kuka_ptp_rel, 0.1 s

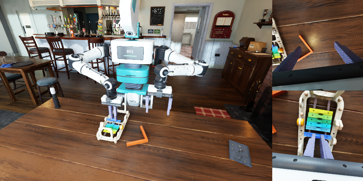R joints 85 18 -107 92 85 -72 76, 435 -52 76, -2 0 -100, -2 -100 0, 17. L joints 74 52 -75 108 81 -96 55, 439 239 177, 0 0 -100, 0 100 0, 116. Torso joints 396. Base. Camera 1105 233 644, -88 -17 -45, -19 98 1

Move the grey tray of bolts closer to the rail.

R: PTP_REL {A1 -0.11, A2 -0.03, A3 -0.04, A4 -0.08, A5 -0.09, A6 0.08, A7 -0.02}
R: GRIP(0.0)
